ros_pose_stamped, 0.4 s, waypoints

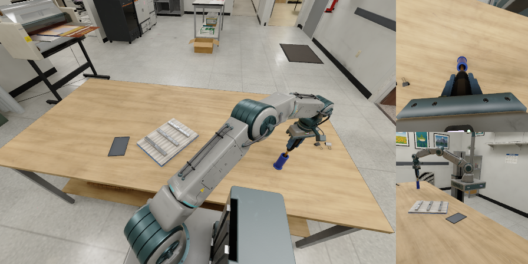R -423 -472 191, 0 2 -100, 94 34 1, 29. Base. Head -80 47. Camera -63 71 784, 12 -67 -73, -98 -17 0
pose: {position: {x: -0.4228, y: -0.4716, z: 0.1912}, orientation: {x: -0.575, y: -0.818, z: -0.009, w: 0.005}}
gripper: {position: 0.0294}
base: {forward: 0.0000, left: 0.0000, turn_left: 0.000}
head: {pan: -1.395, tilt: 0.816}

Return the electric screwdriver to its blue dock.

pose: {position: {x: -0.4233, y: -0.4718, z: 0.1616}, orientation: {x: -0.574, y: -0.819, z: -0.007, w: 0.010}}
gripper: {position: 0.0195}
base: {forward: -0.0001, left: -0.0002, turn_left: 0.000}
